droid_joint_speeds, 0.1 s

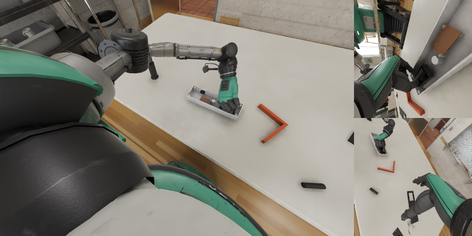R joints 21 66 30 109 95 -103 -22, 404 -408 317, 0 0 -100, 76 65 0, 96, tips 15 -12 123, 21 102 125, 4 106 125, -13 106 121, -28 104 102. L joints 82 32 -93 73 -52 80 22, 476 42 39, 12 -60 -79, 99 8 9, 8, tips 14 -30 125, 16 -62 126, 7 -44 70, -10 -41 63, -21 -40 57. Torso joints 221. Base. Head 35 54. Camera 122 42 493, 35 34 -87, 57 -82 -9

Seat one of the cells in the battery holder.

[0.00, 0.00, 0.00, 0.00, 0.00, 0.00, 0.00, 0.00, 0.000, 0.000, 0.000, 0.000, 0.000, 0.000, 0.000, 0.000, 0.000, 0.000, 0.000, 0.000, 0.000, 0.000, 0.000, 0.00, 0.00, 0.00, 0.00, 0.00, 0.00, 0.00, 0.89, 0.000, 0.000, 0.000, -0.001, -0.010, 0.000, 0.000, 0.000, 0.015, 0.000, 0.000, 0.015, 0.000, 0.000, 0.000, 0.000, 0.000, 0.000, 0.00, 0.00, 0.00]
